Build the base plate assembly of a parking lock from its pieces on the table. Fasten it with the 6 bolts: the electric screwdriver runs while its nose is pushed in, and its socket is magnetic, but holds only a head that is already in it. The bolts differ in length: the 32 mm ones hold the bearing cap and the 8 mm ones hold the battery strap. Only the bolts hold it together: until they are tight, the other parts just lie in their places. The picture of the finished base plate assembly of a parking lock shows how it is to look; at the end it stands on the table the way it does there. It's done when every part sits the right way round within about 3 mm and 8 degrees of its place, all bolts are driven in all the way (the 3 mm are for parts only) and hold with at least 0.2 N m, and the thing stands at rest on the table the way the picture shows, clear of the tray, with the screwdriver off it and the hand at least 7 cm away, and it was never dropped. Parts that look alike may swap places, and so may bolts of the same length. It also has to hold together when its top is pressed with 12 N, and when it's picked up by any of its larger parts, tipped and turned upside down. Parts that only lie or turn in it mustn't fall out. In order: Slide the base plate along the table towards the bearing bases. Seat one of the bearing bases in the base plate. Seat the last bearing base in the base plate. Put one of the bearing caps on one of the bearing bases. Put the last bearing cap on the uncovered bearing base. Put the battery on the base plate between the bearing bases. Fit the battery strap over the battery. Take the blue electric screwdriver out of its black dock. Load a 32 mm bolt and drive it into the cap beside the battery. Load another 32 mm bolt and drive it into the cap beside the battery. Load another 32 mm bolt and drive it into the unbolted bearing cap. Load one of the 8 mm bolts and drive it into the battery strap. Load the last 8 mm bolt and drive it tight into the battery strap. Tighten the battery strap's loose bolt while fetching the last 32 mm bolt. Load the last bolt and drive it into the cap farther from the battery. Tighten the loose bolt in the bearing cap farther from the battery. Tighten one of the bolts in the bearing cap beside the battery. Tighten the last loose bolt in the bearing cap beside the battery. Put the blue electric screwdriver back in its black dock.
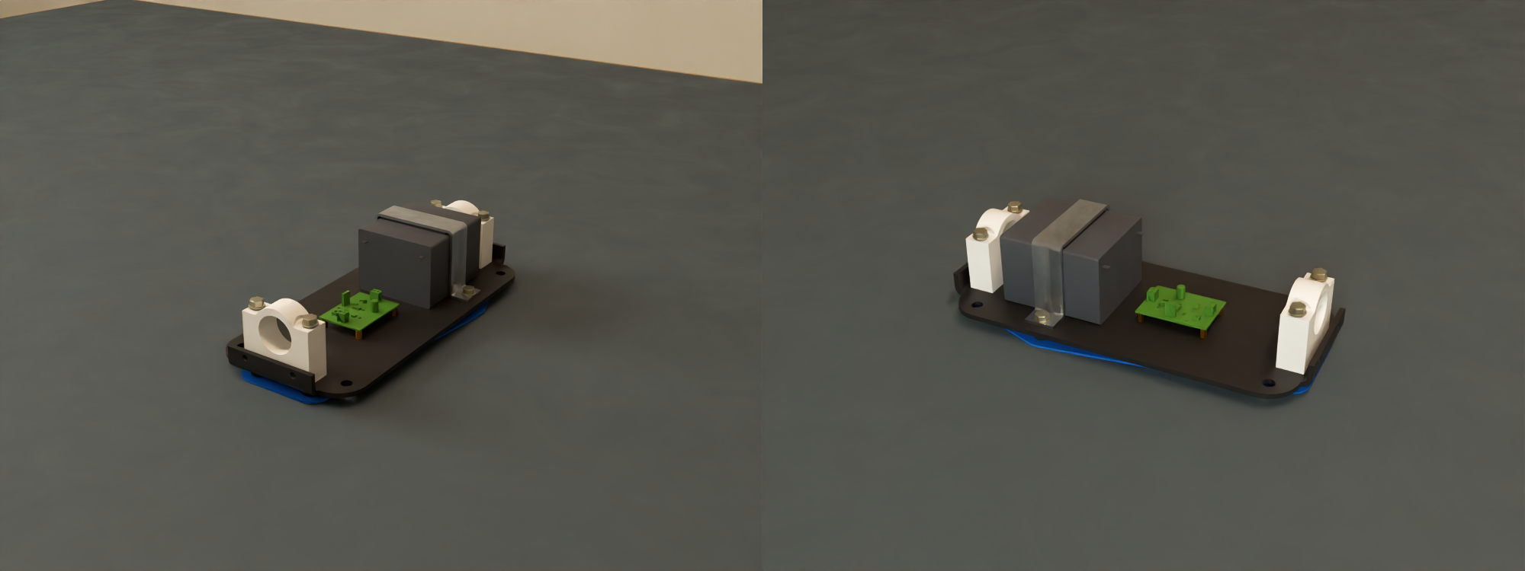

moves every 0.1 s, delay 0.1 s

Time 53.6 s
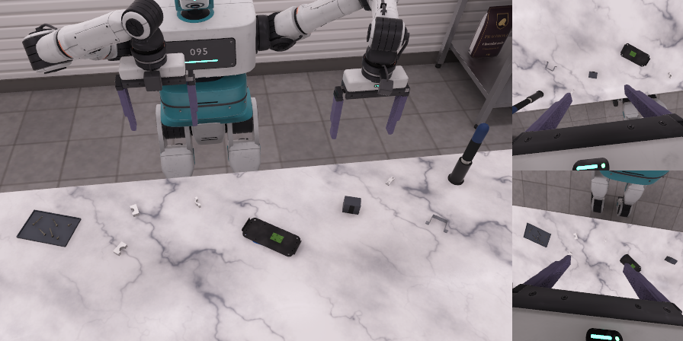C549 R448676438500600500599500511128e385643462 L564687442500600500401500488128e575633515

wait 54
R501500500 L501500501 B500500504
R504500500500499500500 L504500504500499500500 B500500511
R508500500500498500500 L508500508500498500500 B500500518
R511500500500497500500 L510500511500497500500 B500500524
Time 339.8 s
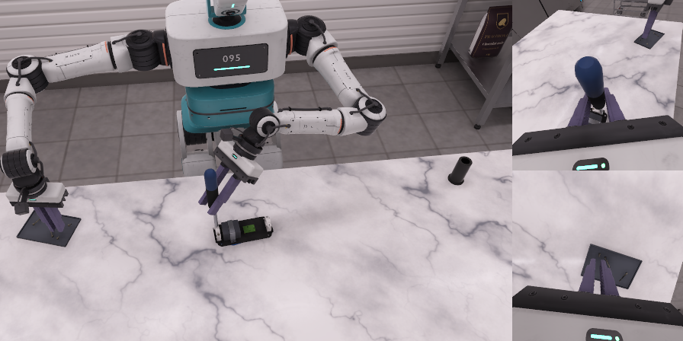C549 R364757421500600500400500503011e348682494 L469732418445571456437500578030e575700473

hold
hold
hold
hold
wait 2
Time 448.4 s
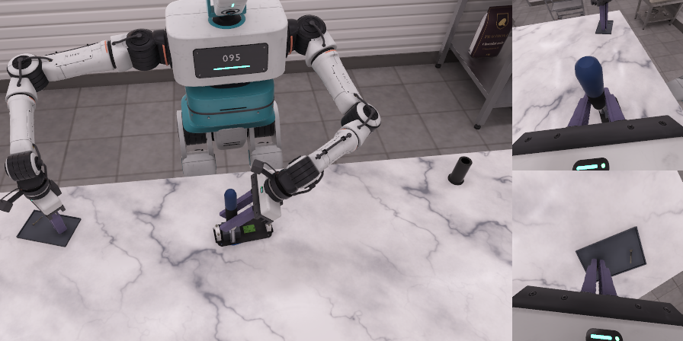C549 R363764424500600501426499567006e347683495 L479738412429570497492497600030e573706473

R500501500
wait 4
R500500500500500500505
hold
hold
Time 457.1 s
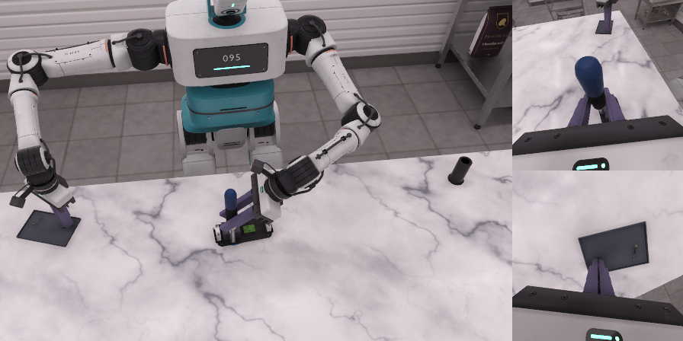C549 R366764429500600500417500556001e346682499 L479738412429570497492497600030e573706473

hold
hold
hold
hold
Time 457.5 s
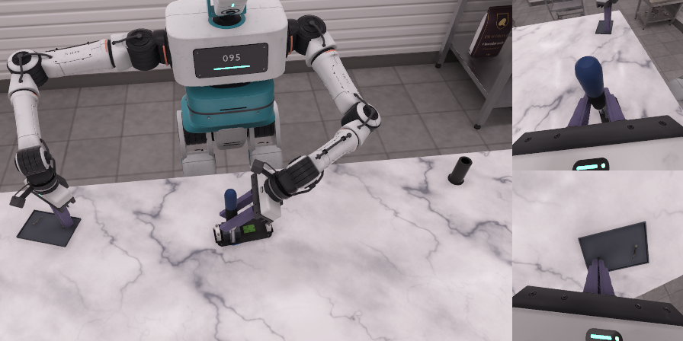C549 R366764429500600500417500556001e346682499 L479738412429570497492497600030e573706473

hold
L500491498
L502474494
L503467493
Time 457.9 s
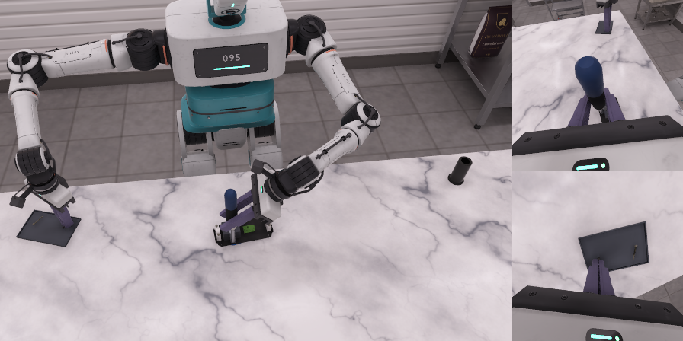C549 R366764429500600500417500556002e346682499 L480736412428570497492497600030e572703472

L501481497
L500495499
hold
hold
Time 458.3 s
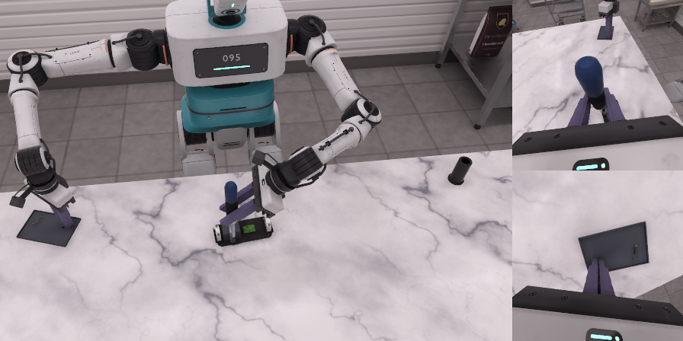C549 R366764429500600500417500556002e346682499 L480729410429570497492497600030e572701471

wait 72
R500500500 L500498500
R500497500 L498496500500499500500
R501493500 L494494501500497499500
R503484500500498498500 L485489503500491497500
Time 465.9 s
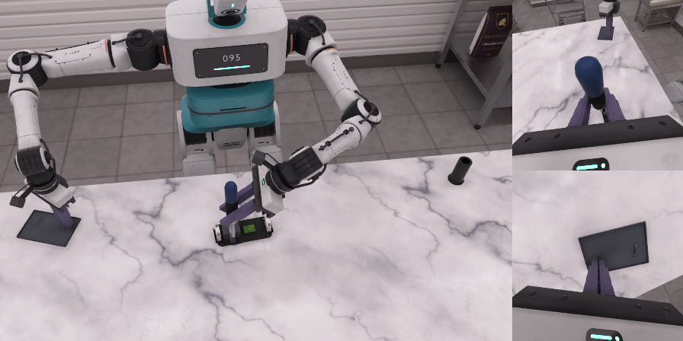C549 R366763429500600500417500556002e346682500 L479728410429570496491497600030e571700471

R507478501501494496500 L475485505501484496500
R517479502501486492500 L466482507500477496500
R529483501500477487500 L460483508500473497500
R539487500498470482500 L459481510499471499500
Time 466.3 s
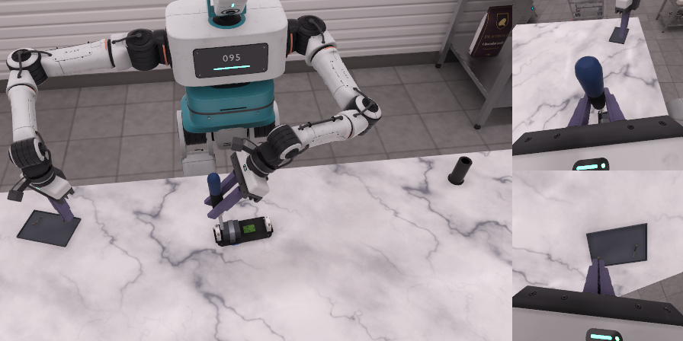C549 R370756429506600501411505546002e345681500 L470723412435574481469498595030e570696469

R545491500496465479500 L461480511498470501500
R548493500492464477500 L470483511497475503500
R548494498489464476500 L479489509497481503500e476488493
R548495497486465475500 L489495505498488503500
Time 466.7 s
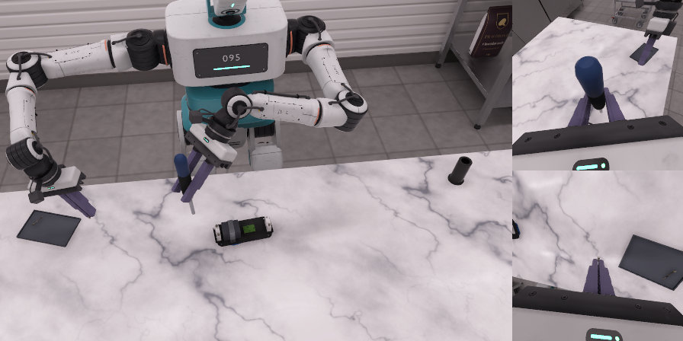C549 R389751429534594505406534497002e346682498 L453715417449572454433500574030e558688464

R548496497484467475500 L495498502
R550496496481469475500 L499500501500499501500
R552497495478471475500
R552497496475473474500e508510484
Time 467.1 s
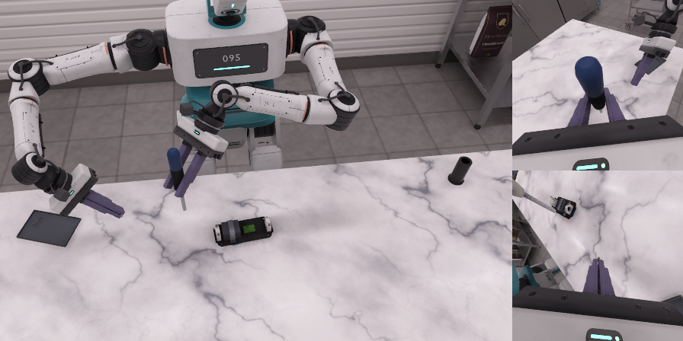C549 R414749427566574510445557438002e349687490 L450714419452570447425500566030e554686463

R551496496473475474500
R552497496471478474500
R552497495470481474500
R547496494472485476500e514524483
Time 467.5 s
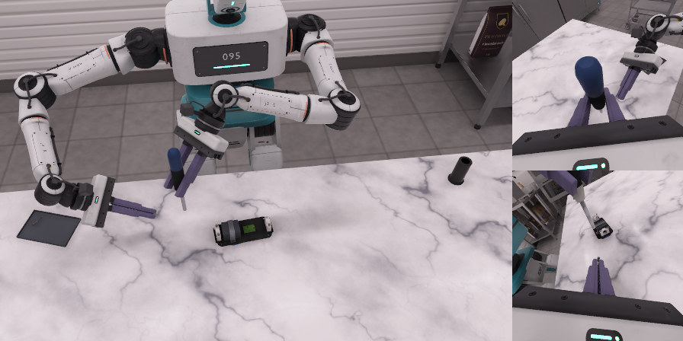C549 R434748426585552513489540409002e353692485 L450714418452570447425500566030e554686463

R540496495475489479500
R528496496482493485500
R516498498489497492500 L500498500500499500500
R507500499495499496500
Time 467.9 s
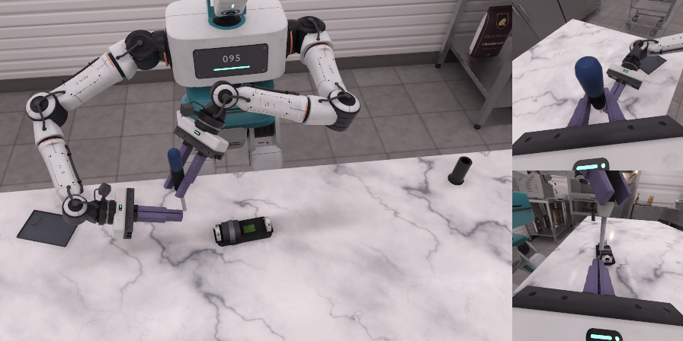C549 R451747424595528514514505401002e359702478 L450714418452570447425500566030e554686463

R502500500
hold
hold
hold
hold
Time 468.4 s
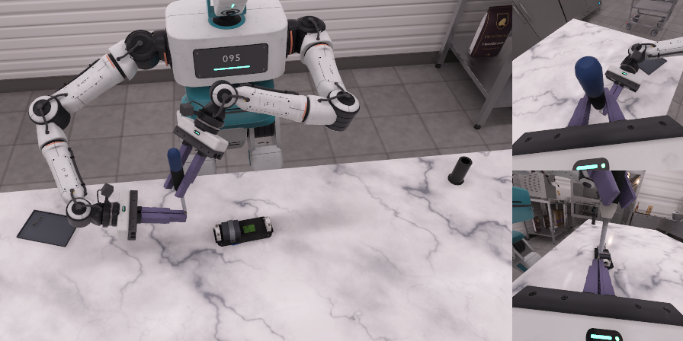C549 R453747423596526514515500401002e360704478 L450714418453570446425499566030e553686463

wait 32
L500500501
L501507502
L501513502
R500499500 L500509501
hold
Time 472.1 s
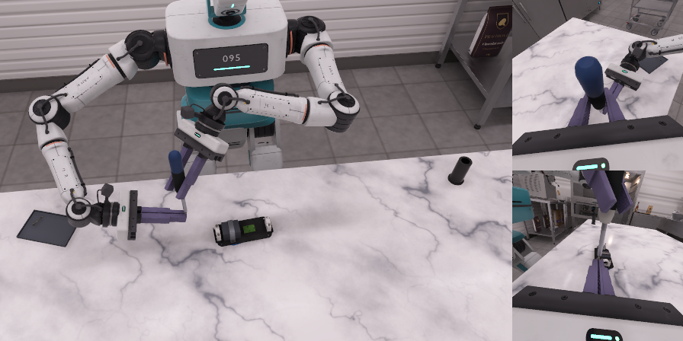C549 R453747423596526514515500401002e360704478 L450718419453570446424499565030e554689463

L500500501
hold
hold
hold
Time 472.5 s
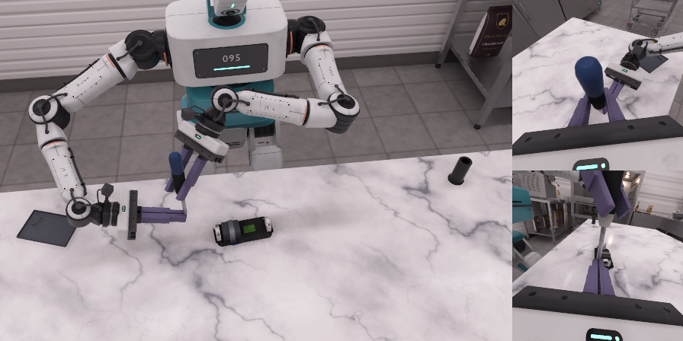C549 R453746423596526514515500401002e360703478 L450718419453570446425499566030e554689463

L500501501
L501503501
L501504501
L501504500
L501505500
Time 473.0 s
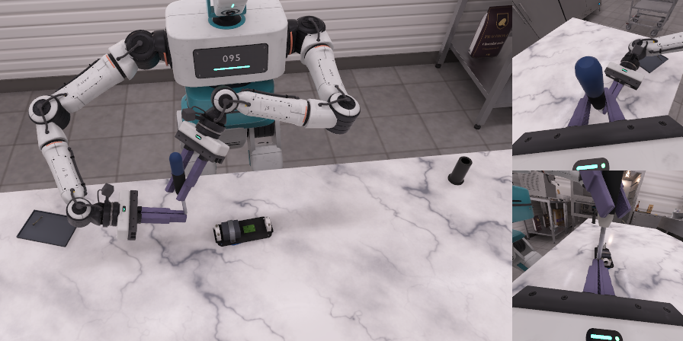C549 R453747423595526514514500401002e360703478 L450719419452569446425499566030e554689463

L500506501501500499500
L500507501
L499507500
L499506500
